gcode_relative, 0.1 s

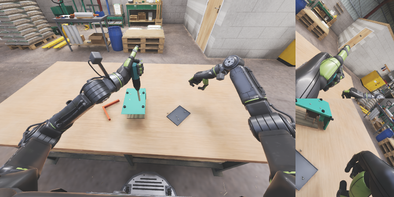R 612 -295 930, -1 1 -100, 60 80 0, 11, tips 17 29 106, 17 66 108, 7 43 74, -10 41 66, -21 39 59. L 492 2 1156, 26 -97 -1, -97 -26 0, 0, tips 65 -96 79, 22 -37 71, 5 -35 73, -11 -34 73, -29 -48 79. Base. Head 2 47. Camera 104 -8 1369, 68 3 -73, 3 -100 -1

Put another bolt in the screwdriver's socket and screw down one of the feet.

T1 G91 G1 X0.0 Y2.9 Z1.0 A-0.1 B0.0 C0.0 S10.8
T2 G91 G1 X-0.1 Y3.5 Z0.1
